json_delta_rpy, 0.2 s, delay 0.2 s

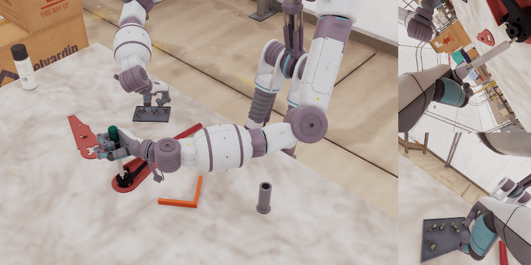R 434 -275 802, -1 0 -100, -100 -6 1, 5, tips 24 40 133, 27 76 136, 9 54 93. L 846 -103 975, 88 -48 1, 48 88 -5, 0, tips 47 -77 128, 30 -52 80, 8 -50 80. Base. Camera 1337 900 1970, -52 -54 -66, -70 71 -3

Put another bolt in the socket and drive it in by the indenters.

{"left": {"position": {"x": 1.0, "y": -0.7, "z": -2.6}}}
